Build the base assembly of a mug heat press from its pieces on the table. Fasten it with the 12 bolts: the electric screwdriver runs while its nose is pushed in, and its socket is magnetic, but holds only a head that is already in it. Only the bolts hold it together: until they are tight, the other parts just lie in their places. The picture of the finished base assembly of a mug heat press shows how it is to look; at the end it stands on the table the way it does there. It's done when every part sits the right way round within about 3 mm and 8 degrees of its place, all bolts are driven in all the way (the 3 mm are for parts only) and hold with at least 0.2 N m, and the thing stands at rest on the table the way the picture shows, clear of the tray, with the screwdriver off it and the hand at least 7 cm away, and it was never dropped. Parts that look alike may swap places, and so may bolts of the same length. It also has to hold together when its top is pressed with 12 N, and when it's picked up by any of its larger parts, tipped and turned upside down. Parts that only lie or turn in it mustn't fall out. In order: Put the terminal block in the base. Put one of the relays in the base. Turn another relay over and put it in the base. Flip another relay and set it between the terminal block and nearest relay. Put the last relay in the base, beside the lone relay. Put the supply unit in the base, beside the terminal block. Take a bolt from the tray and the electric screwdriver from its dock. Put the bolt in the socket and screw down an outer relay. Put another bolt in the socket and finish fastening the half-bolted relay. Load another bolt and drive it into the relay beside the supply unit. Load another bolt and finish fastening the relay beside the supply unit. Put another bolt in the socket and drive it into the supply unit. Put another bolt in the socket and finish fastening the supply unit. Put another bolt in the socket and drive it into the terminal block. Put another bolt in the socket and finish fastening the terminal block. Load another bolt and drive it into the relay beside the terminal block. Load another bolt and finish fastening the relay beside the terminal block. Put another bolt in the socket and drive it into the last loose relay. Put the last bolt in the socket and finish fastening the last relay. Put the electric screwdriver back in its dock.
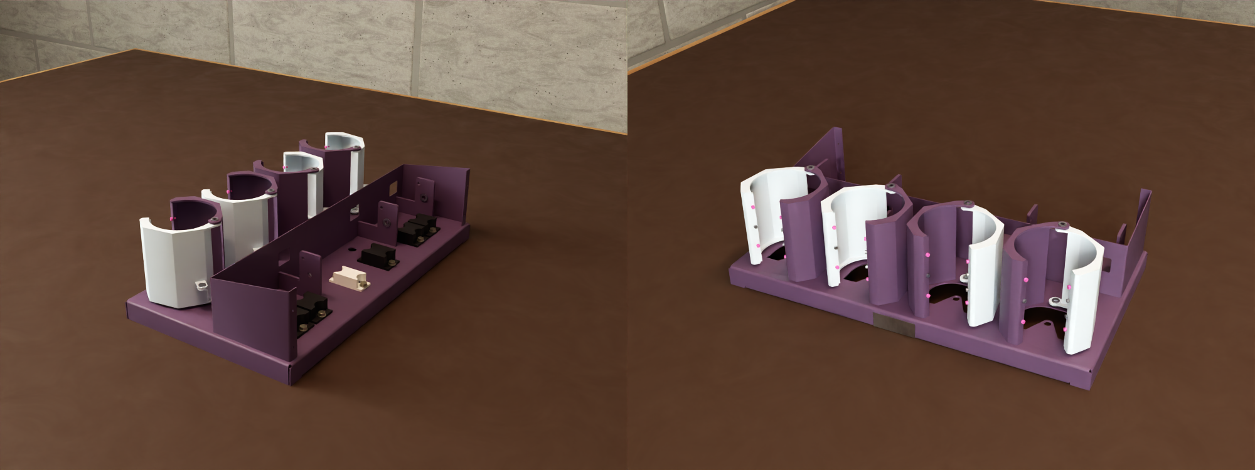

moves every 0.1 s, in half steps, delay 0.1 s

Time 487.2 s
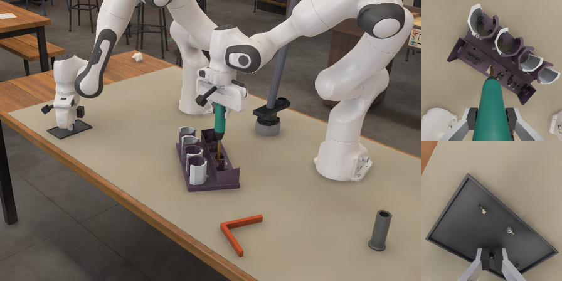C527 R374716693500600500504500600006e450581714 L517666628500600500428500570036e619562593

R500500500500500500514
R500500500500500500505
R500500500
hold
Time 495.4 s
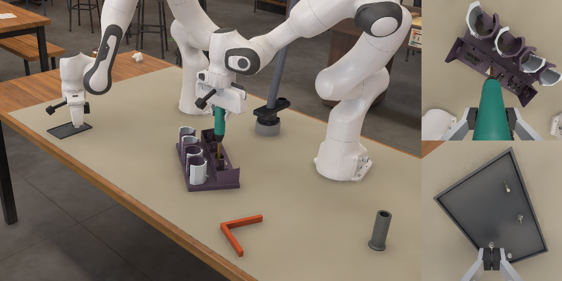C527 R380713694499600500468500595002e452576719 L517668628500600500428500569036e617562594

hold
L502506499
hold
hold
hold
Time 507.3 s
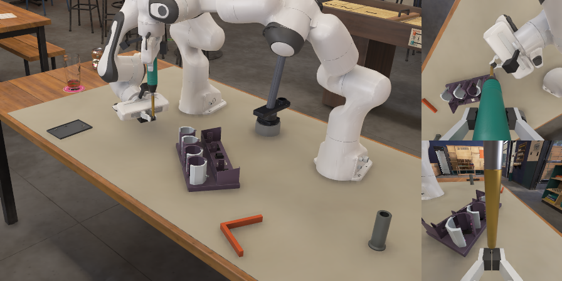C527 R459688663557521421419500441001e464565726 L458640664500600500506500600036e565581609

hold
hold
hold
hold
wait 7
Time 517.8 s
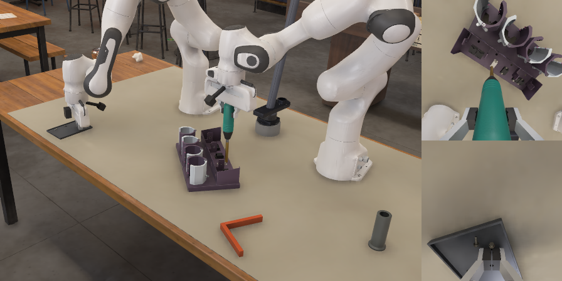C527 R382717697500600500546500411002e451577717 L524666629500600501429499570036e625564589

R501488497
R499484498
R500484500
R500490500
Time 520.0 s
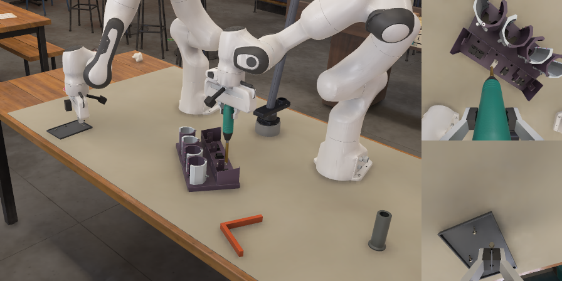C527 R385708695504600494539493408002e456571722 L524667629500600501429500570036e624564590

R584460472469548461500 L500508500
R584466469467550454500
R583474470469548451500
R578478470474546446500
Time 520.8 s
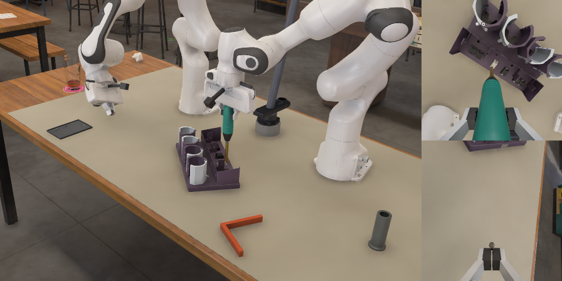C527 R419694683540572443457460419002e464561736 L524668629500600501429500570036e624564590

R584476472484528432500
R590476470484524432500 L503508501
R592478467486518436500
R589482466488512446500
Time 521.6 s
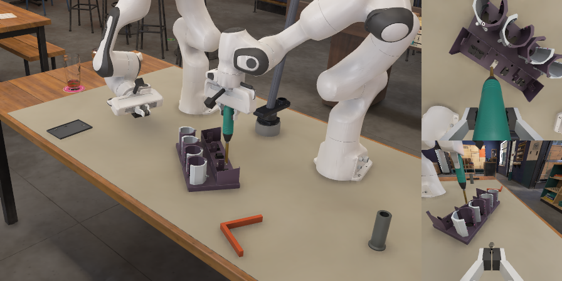C527 R454687669557522421419500442002e461564732 L524668629500600501429500570036e624564590

R519506477
R510504489
L500508500
hold
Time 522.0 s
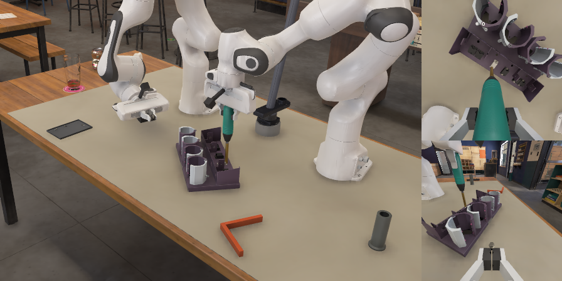C527 R459688663557522421419500441002e461565730 L524668629500600501429500570036e624564590

hold
hold
hold
hold
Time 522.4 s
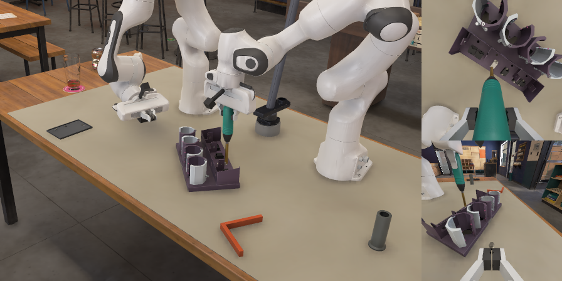C527 R459688663557522421419500441002e461565729 L524668629500600501429500570036e623564590

hold
hold
hold
hold
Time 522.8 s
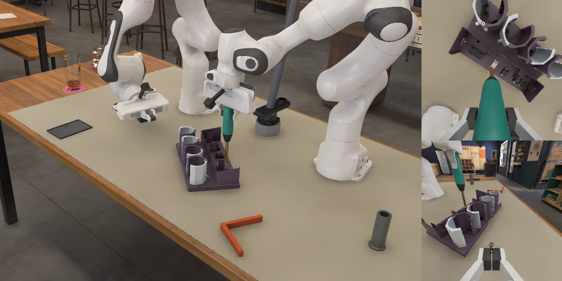C527 R459688663557522421419500441002e461565729 L524668629500600500428500569036e623563591

hold
hold
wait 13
L502502499
L502494499
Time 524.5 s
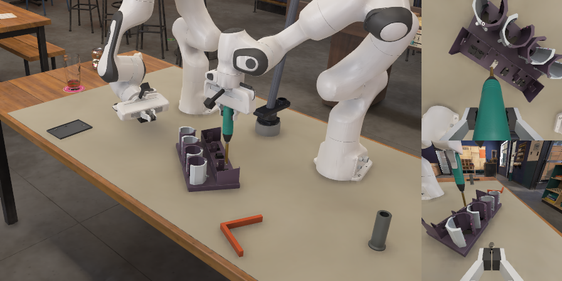C527 R459688663557522421419500441002e461565729 L524668629500600501429500570036e623563590

L502484499498498501500
L502476499
L498458501500496500500
L489436505500494500500
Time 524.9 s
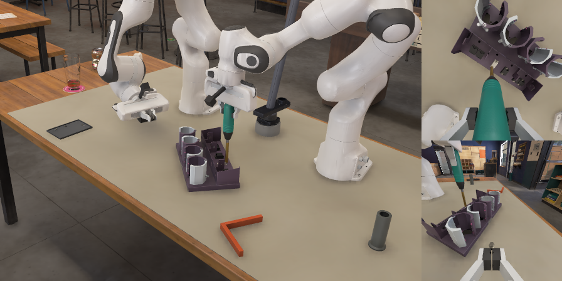C527 R459688663557522421419500441002e461565729 L524665629500600500428500569036e625564590

L473424514500492500500
L453426527500490500500
L432436538500488500500
L419446543500486500500
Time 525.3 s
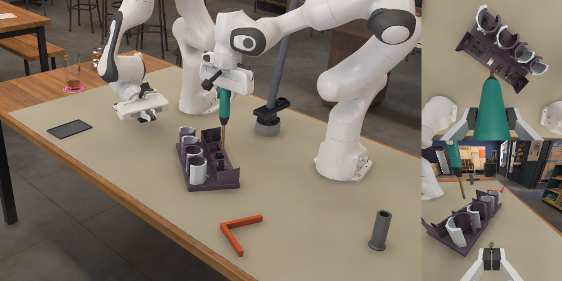C527 R459688663557522421419500441002e461565730 L519652631500600500424500565036e626564589

L413456546500486500500
L412468547501486502500
L419478543501486502500e437476596
L433482532499488503500
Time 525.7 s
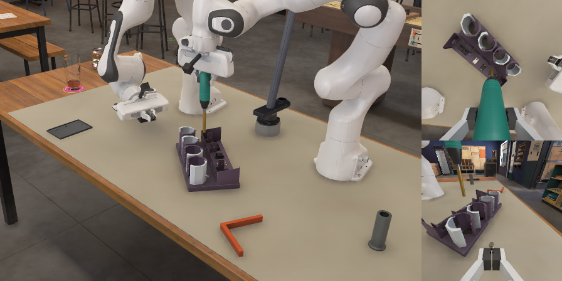C527 R459688663557522421419500441002e462565730 L501643641501600501418500557036e611558603

L446484526499490503500
L452484521499490503500e469496568
L453484522499492503500e466504544
L454484521499494503500
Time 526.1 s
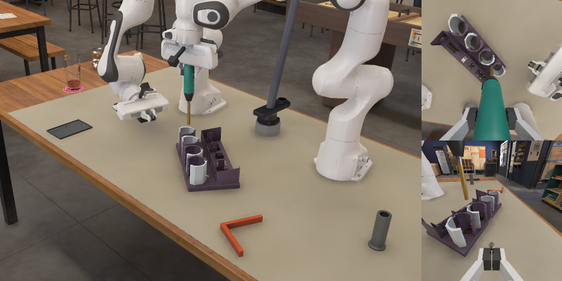C527 R459688663557522421419500441002e461565730 L488639648500600500413500549036e600556623

L456490520500494500500
L456492520500494500500
L449490524500494500500
L431484533501492502500
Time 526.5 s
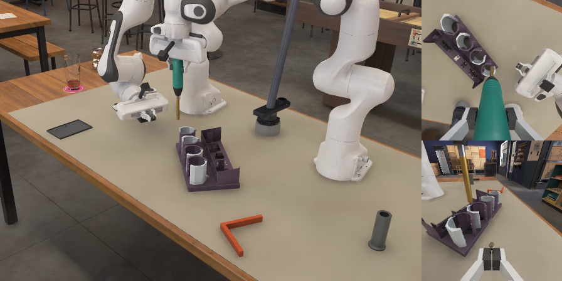C527 R459688663557522421419500441002e462565730 L478636652500600500411500545036e589561616

L418482539501490502500
L418480542501492502500
L429486537499494503500
L454500524
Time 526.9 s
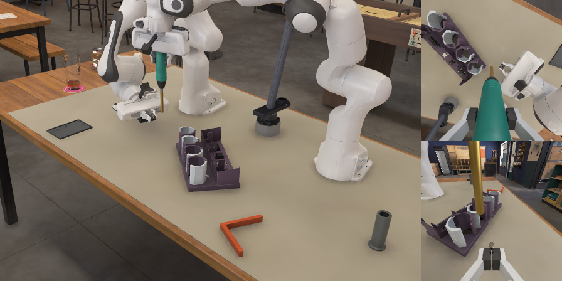C527 R459688663557522421419500441002e462565730 L464633659501600501408500539036e575570615

L477508512
L492504503
L498500501500500500500
hold
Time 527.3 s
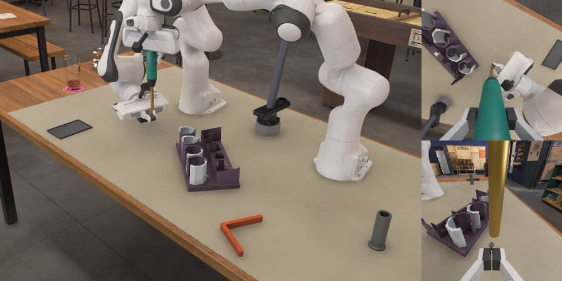C527 R459688663557522421419500441002e461565730 L457634663500600500408500538036e569575617

hold
hold
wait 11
L502506503
L503514505498500501500
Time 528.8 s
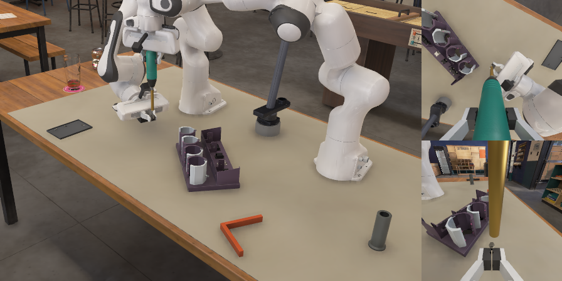C527 R459688663557522421419500441002e461565730 L457634663500600500408500538036e569575617

L504518507
L503514505497500499500
L501510502
L500506500
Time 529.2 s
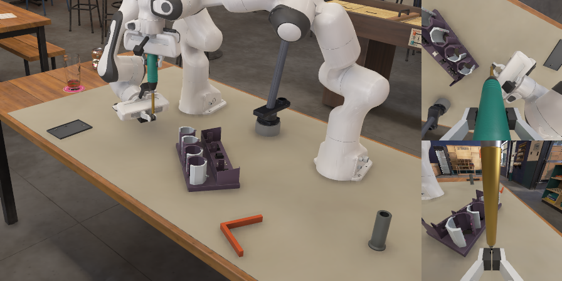C527 R459688663557522421419500441002e461565730 L458638664500600499407500538036e569575618

L500504500
L501502502
hold
R500498500
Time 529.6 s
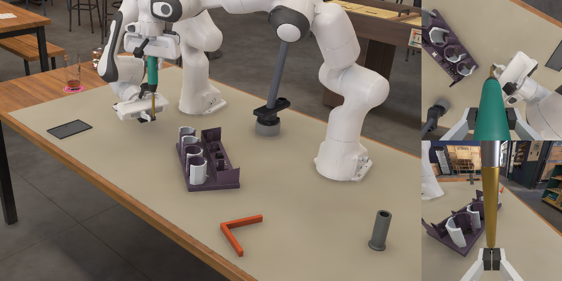C527 R459688663557522421419500441002e461565730 L458639664500600498408501538036e568575618

hold
hold
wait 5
L500500500500510500500
L498500501500532500500e497506488
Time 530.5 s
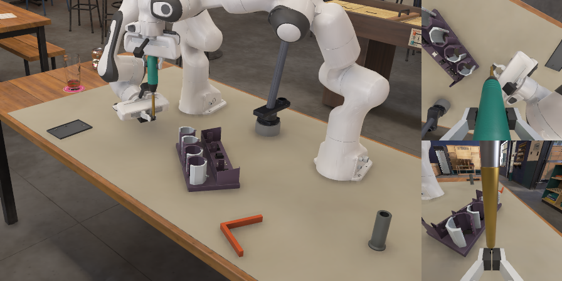C527 R459688663557522421419500441002e462565730 L458639664500600498409500541036e568575618

L497500499500550500500
L499500498500556500500
L500500500501554502500
L501500502501554502500
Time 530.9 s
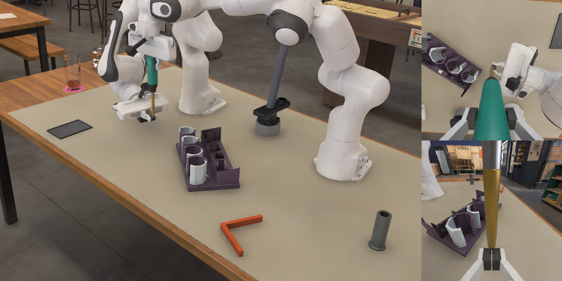C527 R459688663557522421419500441001e462564730 L458640664499600498428501569036e567576616

L500500500501556502500e497508483
L500498500500556500500
L498496501500554500500
L498498501501554502500
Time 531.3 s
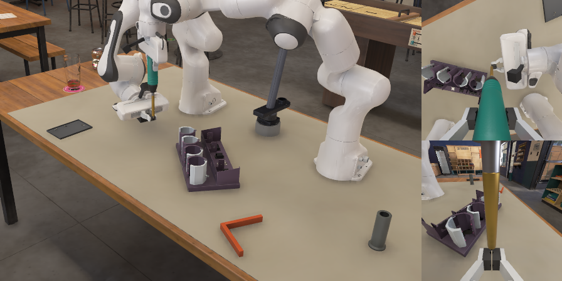C527 R459688663557522421419500441001e462564730 L458640664499600499462501593036e567578613

L498498501501554502500
L500496500501554502500
L500496500501544502500e498508485
L500498500501524502500
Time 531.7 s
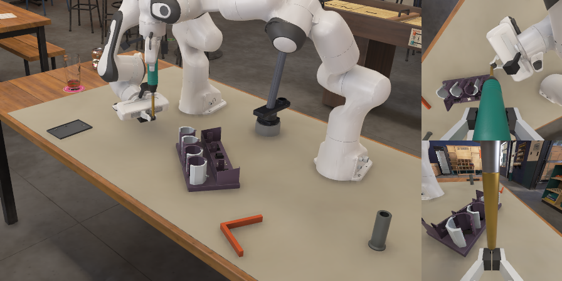C527 R459688663557521421419500441001e462564730 L458640664498600499502501600036e566579611

hold
hold
hold
hold
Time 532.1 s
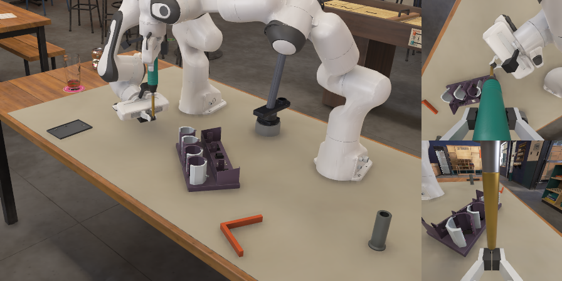C527 R459688663557522421419500441001e462564730 L458640664499600499508501600036e566580609

hold
hold
hold
hold
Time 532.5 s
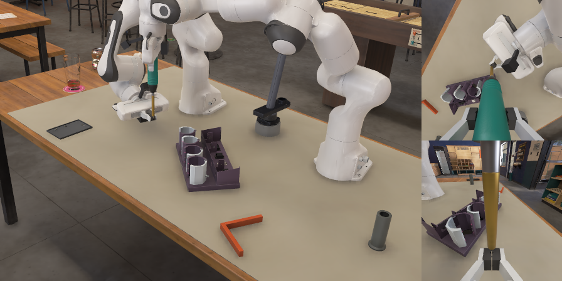C527 R459688663557522421419500441001e462564730 L458640664498600499508501600036e566580609

hold
hold
hold
hold
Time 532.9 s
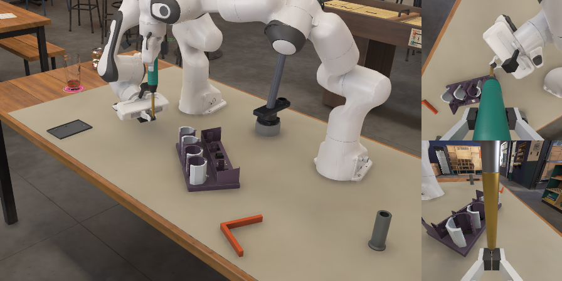C527 R459688663557522421419500441001e462564730 L458640664498600499508501600036e566580609

hold
hold
hold
hold
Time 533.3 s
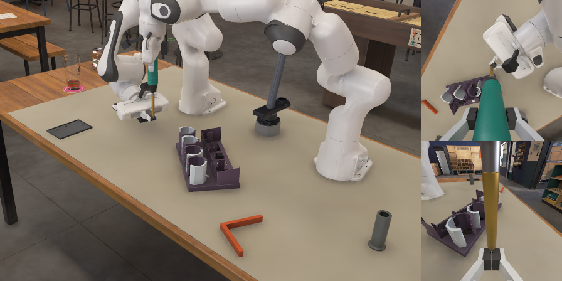C527 R459688663557522421419500441001e462564730 L458640664498600499508501600036e566580609

hold
hold
hold
hold
hold
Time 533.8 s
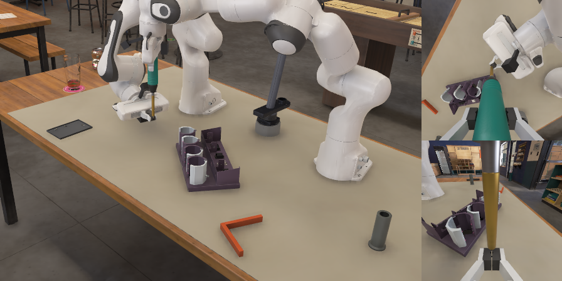C527 R459688663557522421419500441001e462564730 L458640664499600500508501600036e566580609

hold
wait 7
R500502500500500500514
R500502500500500500508
hold
